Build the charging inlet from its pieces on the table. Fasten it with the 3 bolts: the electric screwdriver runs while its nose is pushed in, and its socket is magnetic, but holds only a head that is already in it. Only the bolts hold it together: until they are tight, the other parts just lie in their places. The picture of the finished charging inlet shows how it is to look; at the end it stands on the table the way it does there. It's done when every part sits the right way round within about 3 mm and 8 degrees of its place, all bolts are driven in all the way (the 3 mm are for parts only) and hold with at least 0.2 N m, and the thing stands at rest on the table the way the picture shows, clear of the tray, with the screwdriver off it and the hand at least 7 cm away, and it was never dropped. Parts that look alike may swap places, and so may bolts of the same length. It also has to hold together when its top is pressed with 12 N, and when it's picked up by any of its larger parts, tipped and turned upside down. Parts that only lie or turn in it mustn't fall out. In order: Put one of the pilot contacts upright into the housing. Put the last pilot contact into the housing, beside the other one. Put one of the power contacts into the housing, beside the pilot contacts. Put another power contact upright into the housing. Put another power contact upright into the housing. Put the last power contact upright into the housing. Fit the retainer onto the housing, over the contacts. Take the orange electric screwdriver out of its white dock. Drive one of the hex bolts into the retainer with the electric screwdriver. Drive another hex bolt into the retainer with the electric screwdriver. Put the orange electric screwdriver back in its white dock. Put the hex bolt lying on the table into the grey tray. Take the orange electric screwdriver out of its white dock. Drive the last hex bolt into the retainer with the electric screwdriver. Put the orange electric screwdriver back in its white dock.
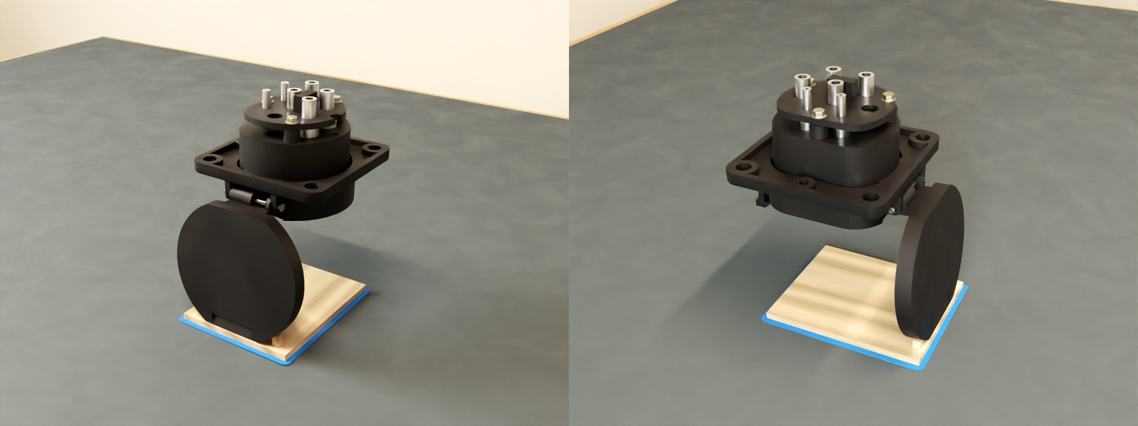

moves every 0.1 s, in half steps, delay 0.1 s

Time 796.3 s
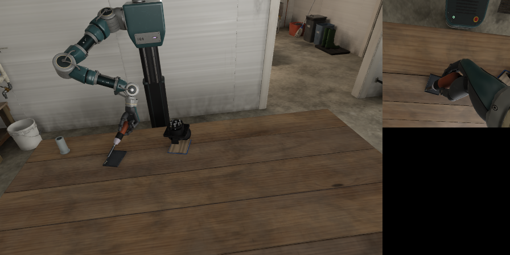C534 R400669500459542419518591538026t515526624i524567625m506567625r490543556l478542551e349589523

R501536514481496508500
R499526508489496505500
R498518502
R496512496
R495506493
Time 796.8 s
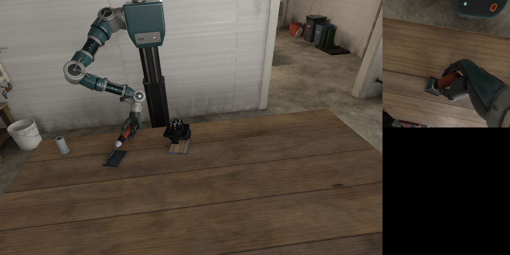C534 R399677502460530414512595527026t515526624i524567625m506567625r490543556l478542551e352595524

R492502495
R494500497i498485495
R496498500
R498498500t503529490
hold
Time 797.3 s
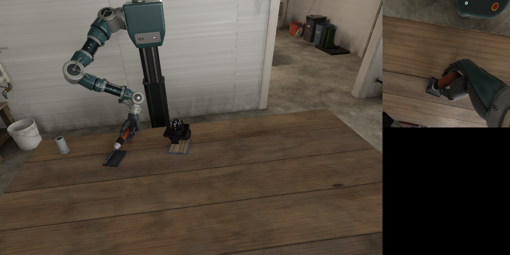C534 R397677501460530414512595528026t515526624i524567625m506567625r490543556l478542551e351594525

hold
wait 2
R500498500
R500498496
R501498494
R501498494
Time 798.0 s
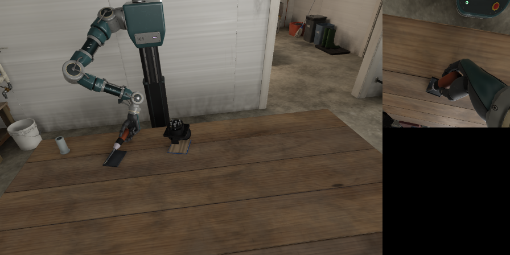C534 R397677499460530414512595528026t515526624i524567625m506567625r490543556l478542551e351594524

R500498496
R498498496
R498500496
R500500496
R500498496
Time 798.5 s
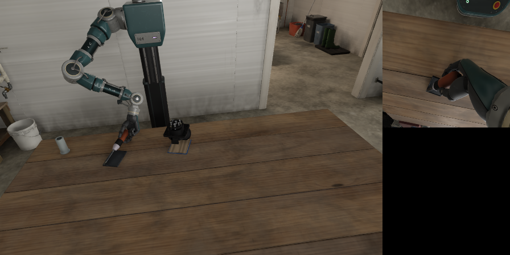C534 R397678498460530414512595528026t515526624i524567625m506567625r490543556l478542551e351593524

R501496494m499484493
R499498492
R502498502
R502498504
hold
